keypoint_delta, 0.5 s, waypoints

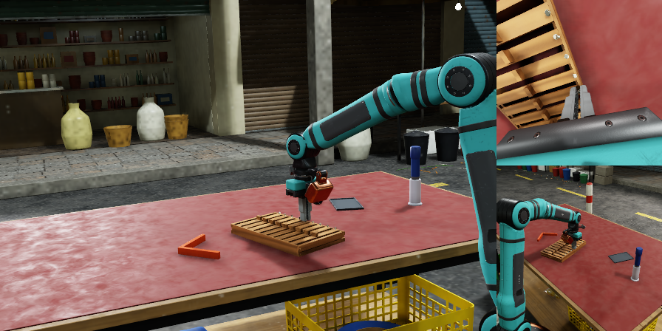R 153 486 1679, -1 100 0, 84 0 54, 6. Base. Camera 532, -1 19 98, 100 5 0

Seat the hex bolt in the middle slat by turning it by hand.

R500500500504500502496500498 B500500500
